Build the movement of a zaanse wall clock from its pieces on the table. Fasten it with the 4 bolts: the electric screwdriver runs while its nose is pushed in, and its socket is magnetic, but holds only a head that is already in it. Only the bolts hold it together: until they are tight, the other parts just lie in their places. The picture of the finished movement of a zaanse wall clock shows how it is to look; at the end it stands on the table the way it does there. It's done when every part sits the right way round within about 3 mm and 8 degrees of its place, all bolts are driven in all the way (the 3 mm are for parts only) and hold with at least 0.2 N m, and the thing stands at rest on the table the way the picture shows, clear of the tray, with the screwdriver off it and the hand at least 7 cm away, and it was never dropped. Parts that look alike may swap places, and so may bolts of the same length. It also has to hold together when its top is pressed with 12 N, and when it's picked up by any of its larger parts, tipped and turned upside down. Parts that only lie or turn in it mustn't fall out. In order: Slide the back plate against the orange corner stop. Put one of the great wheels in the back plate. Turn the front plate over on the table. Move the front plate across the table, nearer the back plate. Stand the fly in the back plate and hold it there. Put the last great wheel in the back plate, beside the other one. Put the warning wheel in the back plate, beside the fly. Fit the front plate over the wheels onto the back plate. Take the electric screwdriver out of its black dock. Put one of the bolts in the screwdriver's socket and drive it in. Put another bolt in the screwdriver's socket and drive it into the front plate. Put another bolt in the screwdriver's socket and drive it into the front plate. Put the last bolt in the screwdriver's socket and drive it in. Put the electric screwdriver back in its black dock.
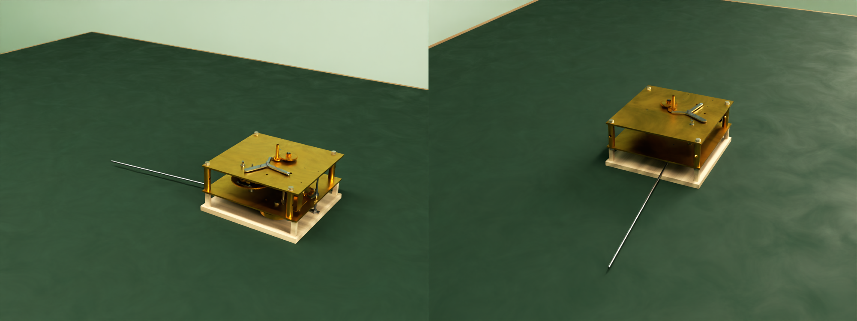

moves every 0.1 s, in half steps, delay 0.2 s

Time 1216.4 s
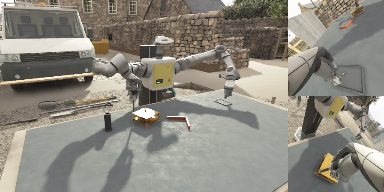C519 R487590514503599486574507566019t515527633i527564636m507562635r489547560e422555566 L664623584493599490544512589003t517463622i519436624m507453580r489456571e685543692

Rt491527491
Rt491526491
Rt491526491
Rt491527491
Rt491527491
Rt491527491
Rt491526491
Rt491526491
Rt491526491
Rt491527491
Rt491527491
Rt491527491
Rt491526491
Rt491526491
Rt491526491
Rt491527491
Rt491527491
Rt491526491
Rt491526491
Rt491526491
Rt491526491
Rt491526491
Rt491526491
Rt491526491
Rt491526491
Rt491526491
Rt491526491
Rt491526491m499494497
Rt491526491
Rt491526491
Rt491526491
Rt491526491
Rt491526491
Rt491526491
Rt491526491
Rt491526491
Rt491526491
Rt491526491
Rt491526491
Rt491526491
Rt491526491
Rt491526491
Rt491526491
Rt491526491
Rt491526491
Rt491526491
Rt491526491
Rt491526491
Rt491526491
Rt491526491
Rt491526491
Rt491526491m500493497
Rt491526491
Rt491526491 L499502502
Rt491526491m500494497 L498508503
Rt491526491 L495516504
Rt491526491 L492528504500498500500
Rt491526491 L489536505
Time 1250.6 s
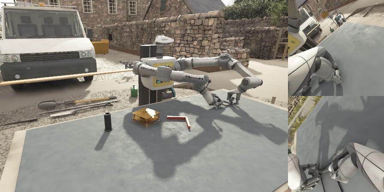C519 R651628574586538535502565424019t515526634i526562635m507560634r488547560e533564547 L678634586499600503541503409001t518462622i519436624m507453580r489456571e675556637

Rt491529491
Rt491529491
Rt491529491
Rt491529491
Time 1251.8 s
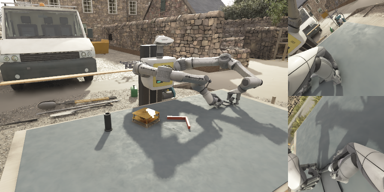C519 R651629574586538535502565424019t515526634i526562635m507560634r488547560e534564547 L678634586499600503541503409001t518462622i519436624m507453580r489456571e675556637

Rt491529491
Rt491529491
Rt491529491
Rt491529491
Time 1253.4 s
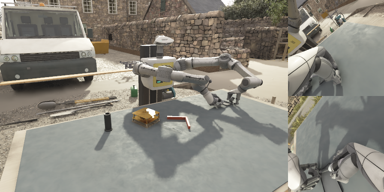C519 R651629574585538535501565424019t514525634i526562635m507560634r488547560e534564548 L678634586499600503541503409001t518462622i519437624m507453580r489456571e675556637

R504500501t491529491
Rt491530491
Rt491529491
Rt491529491
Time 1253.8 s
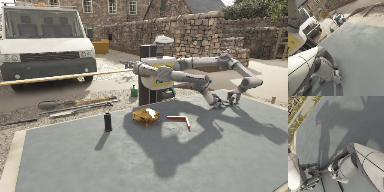C519 R652629574585538535502565424019t514525634i526562635m507560634r488547560e534564548 L678634586499600503541503409001t518462622i519437624m507453580r489456571e675556637

Rt491530490
Rt491530490
Rt491529491
Rt491529490
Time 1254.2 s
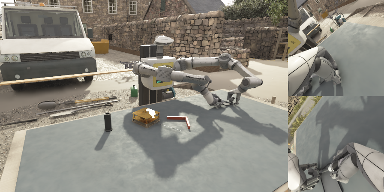C519 R652629574585538535501565424019t514525634i526562635m507560634r488547560e534564548 L678634586499600503541503409001t518462622i519437624m507453580r489456571e675556637

Rt491530490
R502498501t491530490i497486494
R500498500t491529491
R498496499t491529490
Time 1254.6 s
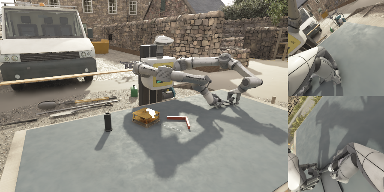C519 R652629574585538535501565424019t514525634i526562635m507560634r488547560e534564548 L678634586499600503541503409001t518462622i519437624m507453580r489456571e675556637

R492494497t491530490 Li500499500
R485492497t491529490
R477488494499502502500t491529490e486484496
R467482492t491529491
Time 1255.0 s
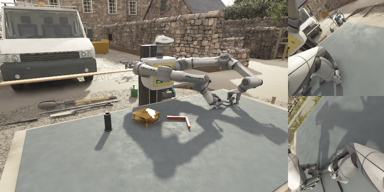C519 R651628574585538535502565424019t515526634i527562635m507560634r488547560e533563547 L679634586499600503541503409001t518462622i519437624m507453580r489456571e675556637

R461478493t491528491m500498499
R459476497t491528491 Li499500500
R458480498t491527491
R467486499t491527491
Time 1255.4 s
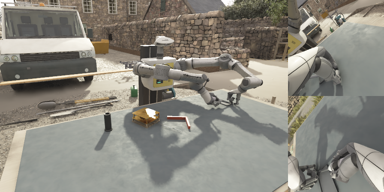C519 R645626572586539534500565424019t515527633i527563635m507561634r488547560e528560545 L679634586499600503541503409002t518462622i519436624m507453580r489456571e675557637

R477490502t491527491 Li500501500
R487494501t491527491
Rt491527491
Rt491527491
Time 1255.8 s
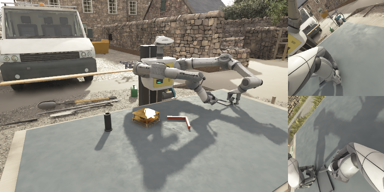C519 R638623572586539534500565424019t515527633i527563635m507561634r488547560e522558543 L679634586499600503541503409002t518462622i519436624m507453580r489456571e675557637

Rt491527491
Rt491527491
Rt491527491
Rt491527491
Rt491527491
Rt491527491 Li499501500
Rt491527491i496484493
Rt491527491
Rt491527491
Rt491527491
Rt491527491
Rt491527491
Rt491527491
Rt491527491
Rt491527491
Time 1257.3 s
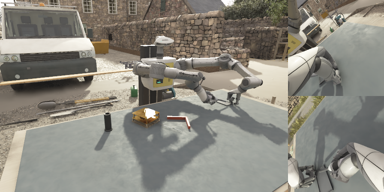C519 R638623572585539534500565424019t515527633i527564635m507561634r488547560e522558543 L679634586499600503541503409001t518462622i519436624m507453580r489456571e675557637

Rt491527491 Li500501499
Rt491527491
Rt491527491
Rt491527491
Rt491527491
Rt491527491
Rt491527491 Li499500500
Rt491527491
Rt491527491 Li499500501
Rt491527491
Rt491527491
Rt491527491
Rt491527491
Rt491527491
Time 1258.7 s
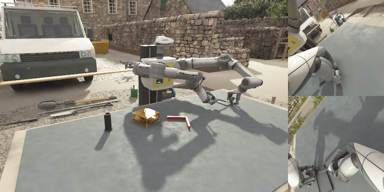C519 R638623572585539534500565424019t515527633i527564635m507561634r488547560e522558543 L679634586499600503541503409001t518462622i519437624m507453580r489456571e675557637

Rt491527491
Rt491527491
Rt491527491
Rt491527491
Rt491527491
Rt491527491
Rt491527491
Rt491527491
Rt491527491
Rt491527491
Rt491527491 Li499499500
Rt491527491
Rt491527491
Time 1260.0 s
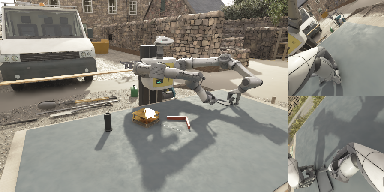C519 R638623572585539534500565424019t515527633i527564635m507561634r488547560e522558543 L679634586499600503541503409001t518462622i519437624m507453580r489456571e675557637

R497494501t491527491
R497486501t491527491
R497472501t491527491
R489452498499498502500t491527491e491462503
R478436493498498506500t491527491
R454438479496494514500t491527491
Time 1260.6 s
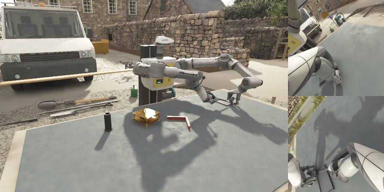C519 R638620572585539534500565424019t515527633i527564635m507561634r488547560e521556543 L679634586499600503541503409001t518462622i519437623m507453580r489456571e675557637

R431448463493492522500t491527491
R419454455492490526500t491527491
R415456458491490528500t491527491
R418456457490490529500t491527491
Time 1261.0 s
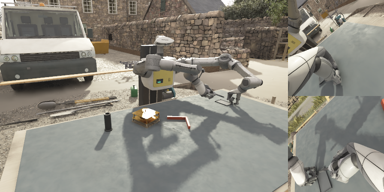C519 R629609567580548535497562422019t515527633i527564635m507561634r488547560e512543543 L679634586499600503541503409001t518462622i519437623m507453580r489456571e675556637

R417458454492490530500t491527491e436464505 Li499500501
R417458452493490529500t491527491
R417458452491490528500t491527491
R417462454488488528500t491527491
